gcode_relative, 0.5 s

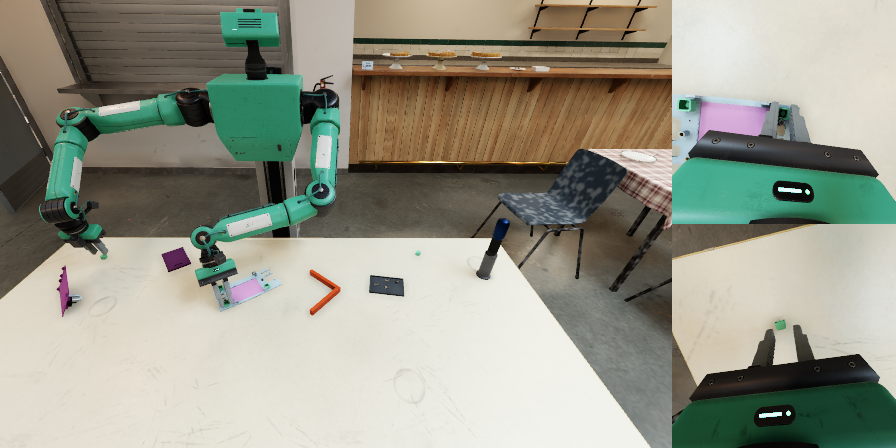R 442 -554 806, -26 0 -97, 0 100 0, 28. L 653 -48 781, 44 26 -86, 50 -86 0, 16. Base. Camera 1297 273 1510, -83 2 -56, 1 100 1

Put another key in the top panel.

T2 G91 G1 X-0.7 Y0.5 Z0.4 A0.0 B0.0 C0.0 S27.4
